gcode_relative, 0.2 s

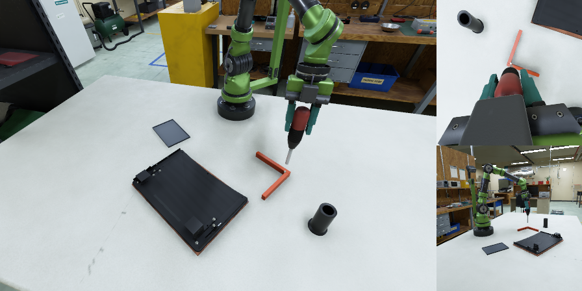R 398 -68 201, 17 -16 -97, -70 -71 0, 41. Camera 678 -441 542, -65 33 -69, 47 88 -2

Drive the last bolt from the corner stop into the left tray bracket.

G91 G1 X1.1 Y0.1 Z-10.1 A-0.5 B0.0 C-0.5 S30.6
